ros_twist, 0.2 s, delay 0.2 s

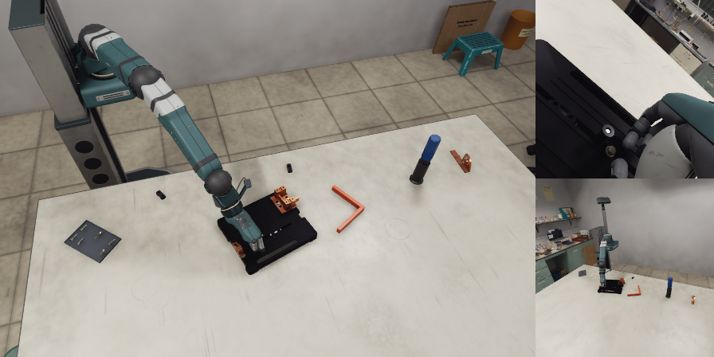R 355 -730 20, 10 -3 -99, 24 -97 5, 7, tips 18 31 107, 18 62 107, 7 43 74. Base. Camera 177 -1307 1047, 23 60 -76, 94 -35 0

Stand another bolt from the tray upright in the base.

twist: {linear: {x: 0.000, y: 0.004, z: 0.055}, angular: {x: 0.00, y: 0.00, z: 0.00}}
gripper: {position: 0.007}
thumb: {thumb_x: 0.000, thumb_y: 0.000, thumb_z: 0.000}
index: {index_x: 0.000, index_y: 0.000, index_z: 0.000}
middle: {middle_x: 0.000, middle_y: 0.000, middle_z: 0.000}
cmd_vel: {linear: {x: 0.000, y: 0.000}, angular: {z: 0.00}}
